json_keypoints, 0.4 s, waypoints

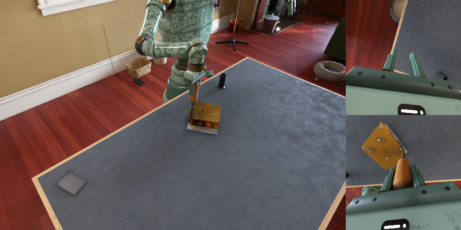R 483 -411 260, 2 0 -100, 14 -99 0, 37. L 485 438 442, 30 14 -94, 10 -99 -12, 33. Base. Camera 1026 -1047 866, -54 50 -68, 68 74 0
{"right": {"points": [480.6, -411.8, 380.1, 478.6, -383.1, 260.2, 486.5, -439.4, 260.0]}, "left": {"points": [448.2, 421.3, 555.1, 487.0, 412.0, 438.9, 482.0, 464.0, 445.0]}, "base": [0.0, 0.0, 0.000]}

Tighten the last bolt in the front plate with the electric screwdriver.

{"right": {"points": [481.2, -412.9, 374.2, 478.4, -389.5, 254.2, 484.6, -435.7, 254.1]}, "left": {"points": [449.2, 420.8, 555.8, 487.3, 411.6, 439.4, 481.8, 463.6, 445.4]}, "base": [0.0, 0.1, 0.000]}
